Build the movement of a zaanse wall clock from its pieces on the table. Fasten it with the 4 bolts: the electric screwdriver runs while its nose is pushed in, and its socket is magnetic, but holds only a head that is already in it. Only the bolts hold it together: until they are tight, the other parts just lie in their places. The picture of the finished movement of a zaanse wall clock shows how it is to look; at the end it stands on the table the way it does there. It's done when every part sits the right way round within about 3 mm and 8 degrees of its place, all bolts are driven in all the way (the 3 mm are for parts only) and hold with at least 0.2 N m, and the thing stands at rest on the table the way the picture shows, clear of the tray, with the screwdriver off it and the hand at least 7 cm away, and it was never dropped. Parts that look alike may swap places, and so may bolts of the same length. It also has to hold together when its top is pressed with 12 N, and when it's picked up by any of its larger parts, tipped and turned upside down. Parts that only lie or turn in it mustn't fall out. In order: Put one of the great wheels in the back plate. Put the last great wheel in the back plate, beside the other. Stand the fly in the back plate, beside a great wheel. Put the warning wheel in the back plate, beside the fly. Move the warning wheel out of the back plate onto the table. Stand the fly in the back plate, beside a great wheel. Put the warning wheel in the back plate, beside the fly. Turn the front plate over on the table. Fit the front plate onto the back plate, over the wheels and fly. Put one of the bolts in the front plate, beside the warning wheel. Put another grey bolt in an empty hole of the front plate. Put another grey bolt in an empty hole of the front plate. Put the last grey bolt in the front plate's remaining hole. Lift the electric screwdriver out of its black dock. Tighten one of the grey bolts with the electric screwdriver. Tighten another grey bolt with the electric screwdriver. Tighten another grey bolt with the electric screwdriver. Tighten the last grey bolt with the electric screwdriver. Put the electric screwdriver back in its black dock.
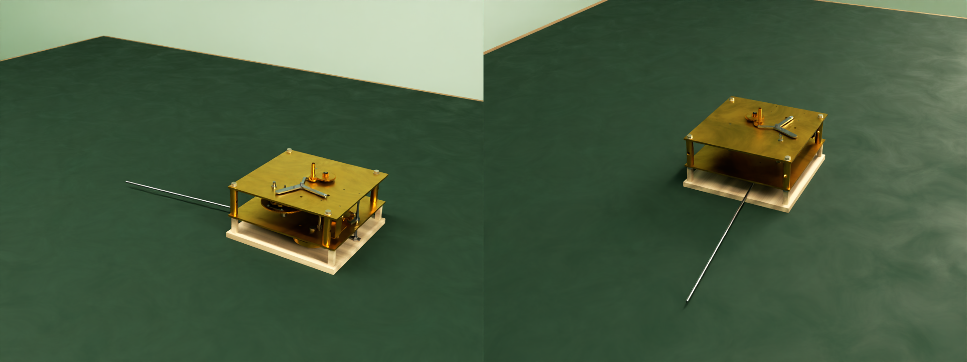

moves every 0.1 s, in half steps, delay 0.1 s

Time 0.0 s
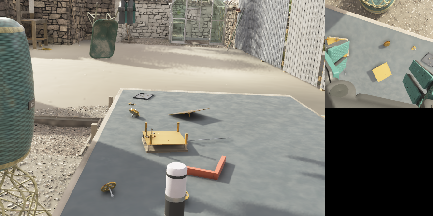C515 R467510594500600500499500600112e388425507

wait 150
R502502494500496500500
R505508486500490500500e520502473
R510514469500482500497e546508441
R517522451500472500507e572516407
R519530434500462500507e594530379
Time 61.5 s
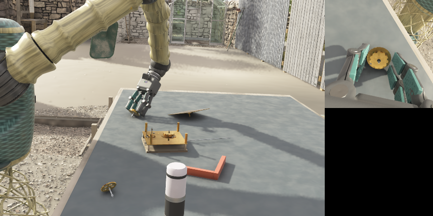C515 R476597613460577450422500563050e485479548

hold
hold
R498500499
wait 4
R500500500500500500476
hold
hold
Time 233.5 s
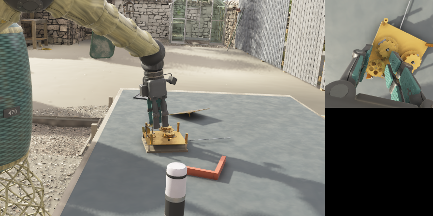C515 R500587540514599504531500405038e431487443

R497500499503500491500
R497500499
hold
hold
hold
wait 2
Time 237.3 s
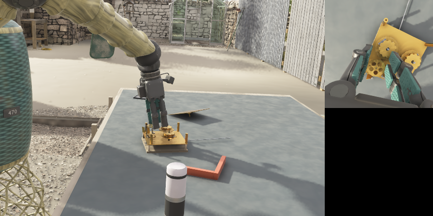C515 R500587540519598506531500405038e430486442

R501504497502508499500
R499504496502524499500
R501506494499534498500
R499506496498536497500e495474528
R499506496498536497500
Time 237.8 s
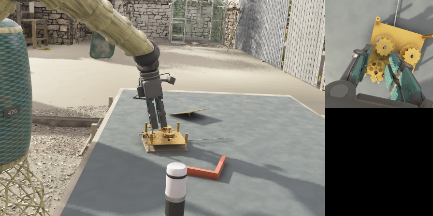C515 R500587539521598503513501401038e428482444

R501506494501536497500
R501506497502520499500
R500506500503490498500
R499506503505470497500
R501506504503464498500e504530463
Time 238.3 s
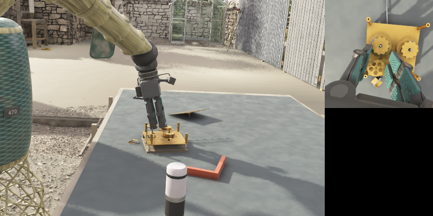C515 R499587538523597503501502400038e427479447

R501506504501464497500
R501506504499464498500
R501506504498480497500
R500506500498508497500e502490513
R501506497498528497500
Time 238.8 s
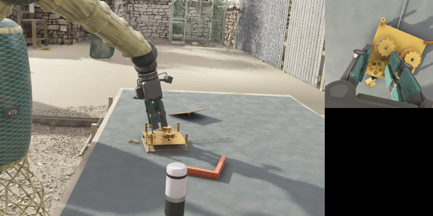C515 R499587539523597508525502403038e428484440

R502506496498536497500
R502506496499538498500e496476534
R502506496501536497500
hold
R501506502502490496500
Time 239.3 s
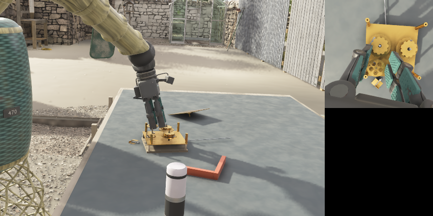C515 R499586538527596500494502400038e426477448

R502506503502470496500
R501506504501464497500e505526468
R501506504498464497500
R499506506498464497500
R499506503501472497500
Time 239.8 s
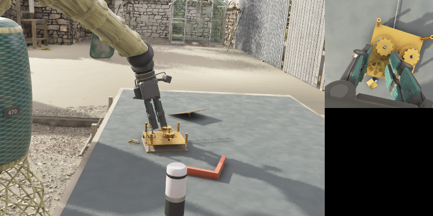C515 R499586539528596507522501402038e426480442

R501506502502486499500
hold
hold
hold
hold
hold
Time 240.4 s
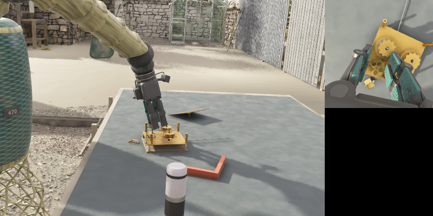C515 R499586539527596511531502405038e426483439

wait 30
R500504500502500499500
R499502498505500497500
hold
hold
R500502500499498498500
hold
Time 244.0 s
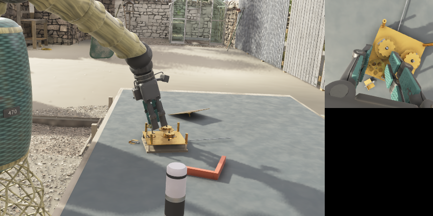C515 R499586539529595513531504405038e426483437

R500502500500500500500
hold
hold
hold
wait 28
R500502500500500500515
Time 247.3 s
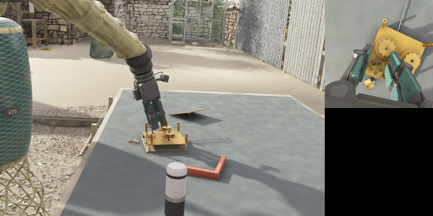C515 R499586539529595513531504405038e425483437

R500502500500500500507
hold
hold
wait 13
R500498500
R500494500500500500504
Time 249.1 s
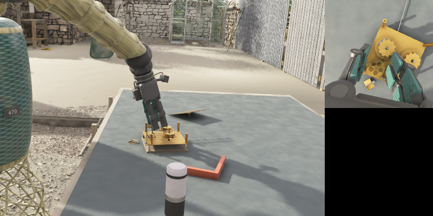C515 R499587539529595513531504405045e425483437

R500488500e498502494
R500484500500500500504
R497480499
R491480497498500501509
R482484491496500505500
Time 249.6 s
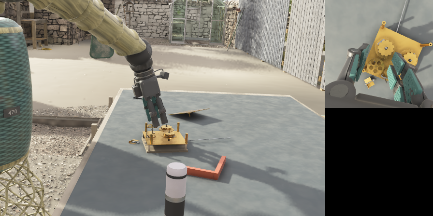C515 R498583539529595513531504405054e424482436

R471494486496500508509
R459504479495502511500
R453512476493502512506e489498488
R455512480493500512500
R463510484493500512500
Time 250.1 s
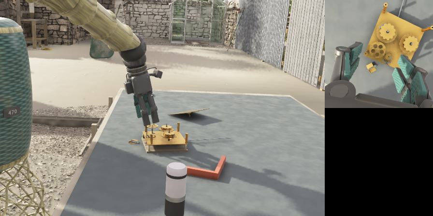C515 R490582534522597509530502405078e421480434

R476506490496500508503
R486504493498500504500
hold
hold
hold
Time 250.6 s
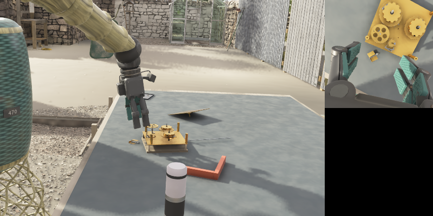C515 R484584531517598506530500405080e419479432

hold
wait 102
R500500500500500500497
R504500502
R511500505500500500489
R518500509
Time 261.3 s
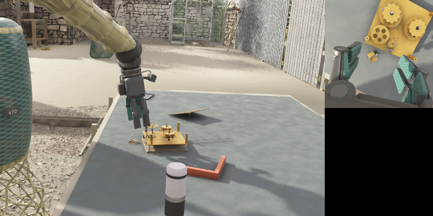C515 R484584532517598506530500405073e420479433

R529498514500498500492
R538496520502496499500e522518514
R543498524502496499493
R543500521
R538502520502498499500
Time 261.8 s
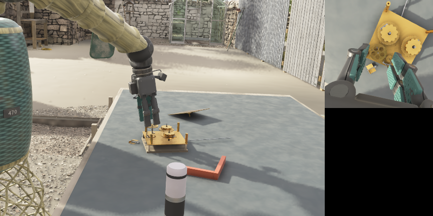C515 R494584536516598507532501405051e425483437

R527506515502498499496
R517510508501498497500
R509512506
R502510503
R500508500
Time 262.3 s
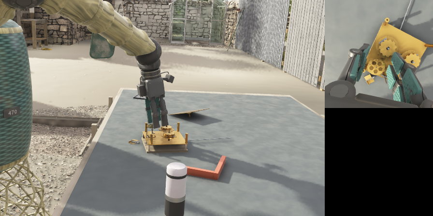C515 R499586540517598507534501406047e429486441

R500506500e504508495
hold
hold
hold
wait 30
R500500500500500500495
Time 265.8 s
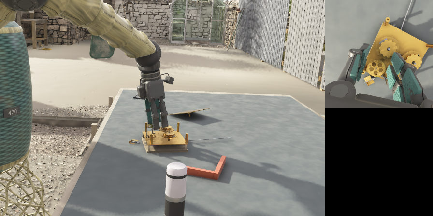C515 R499587540518598508534501406047e430487440

hold
hold
hold
R500500500500500500497
hold
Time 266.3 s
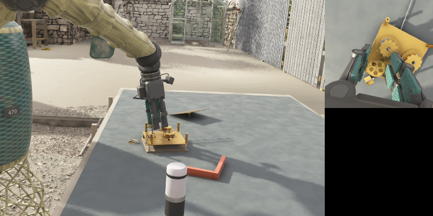C515 R499587540518598508534501406039e430487440

hold
R500500500500500500497
hold
hold
R500500500500500500496
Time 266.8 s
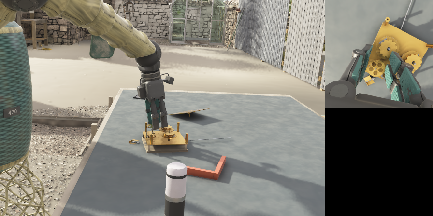C515 R499587540517598508534501406038e430487440

hold
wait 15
R501500502
hold
R501500502497500499500
R501500502
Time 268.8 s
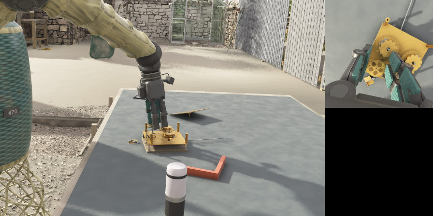C515 R500587540517598507534501406038e430487441

hold
hold
hold
hold
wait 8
R501500502500500500490
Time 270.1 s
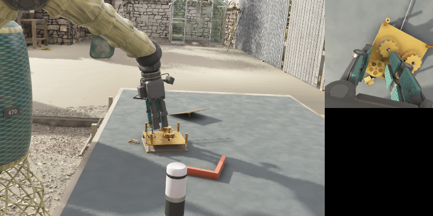C515 R500587540518598506534500406038e430486442

hold
hold
R500500500
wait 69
R500498500
R500490500
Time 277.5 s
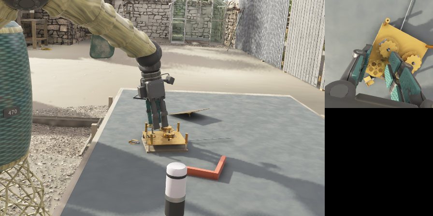C515 R500587540517598506534500406038e430486442

R500478500
R500464500500502500500
R500452500503504501500
R498448497506510501500e482484488
R498454489509522503500
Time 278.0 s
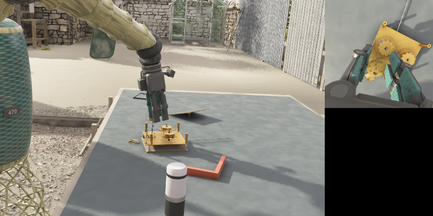C515 R500579540518598507532501405038e427483441

R496466483513534505500
R495480479517544508500
R493494476521552510500e478502464
R495498475523556513500
R494500473524556515500
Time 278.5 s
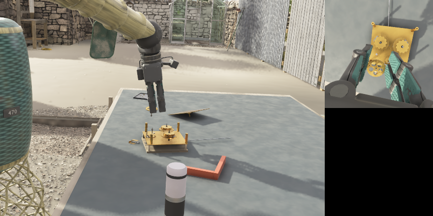C515 R498572534516597516492518402038e420480432

R495498475523556516500
R493500476521554517500
R494500473520554518500e479502468
R494500473521554520500
R495498475522554522500
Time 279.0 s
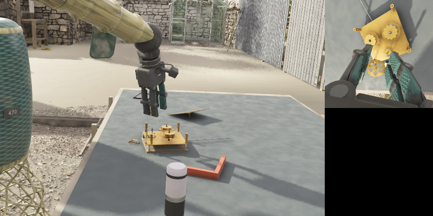C515 R497572528513595528444530423038e415480425

R493500476520554523500
R492498474518552524500
R494498473520552525500
R494498473521552527500
R494500473519550528500
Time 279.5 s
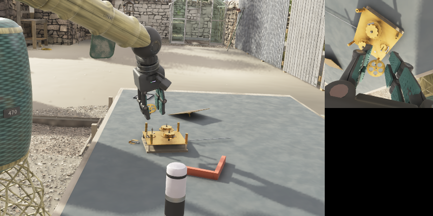C515 R495571520510591541409525468038e408480418

R495500475517550529500e482506473
R493500476517550532500
R494500473518548534500
R495498475518548534500
R495498475516546535500
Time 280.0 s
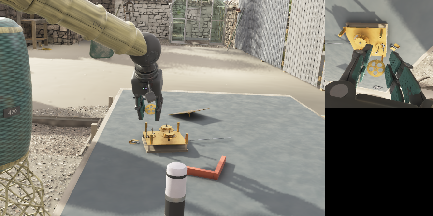C515 R493571513507585552402497518038e403481411

R492498474516546535500
R492500474516546538500
R492500474517544539500
R495500475515544540500
R495500475515542540500
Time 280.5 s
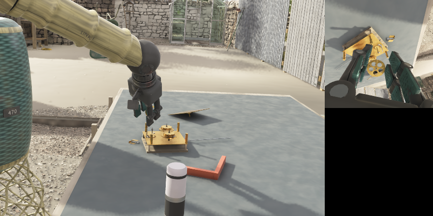C515 R492571506504577563426459554038e398481406

R495500475514540542500
R494498473515540543500
R494498473516540545500
R495500475514540546500
R495504475512538547500
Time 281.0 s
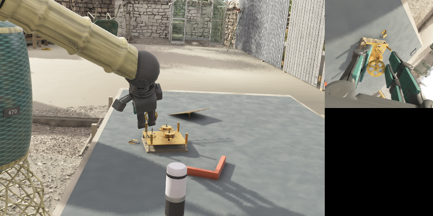C515 R490571498501568573475430566038e394481403

R493508476512536547500
R493512476512534547500e498512489
R495518475514532549500
R495524475513532552500
R493524476513532552500
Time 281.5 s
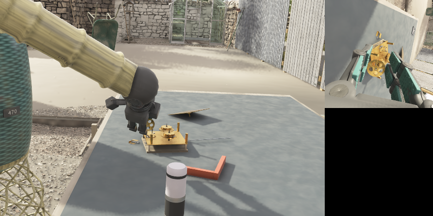C515 R488574491498559581532424556038e393483401

R493522476510530551500
R494524473510528551500
R494524473511526553500
R495524475511526553500
R494526477510522551500
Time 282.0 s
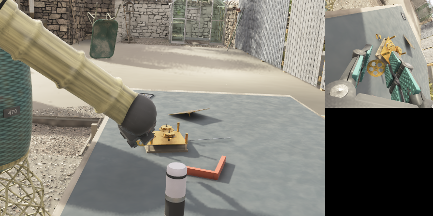C515 R486581483496546589582451529038e395486401

R495528482509518545500
R497532485505514533500
R499534491505510521500
R498534497502504511500
R498530501
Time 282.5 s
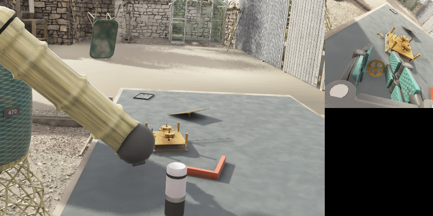C515 R485589479494539592597479515038e399490401

R498520501498500501500
R500512500
R500506500
hold
hold
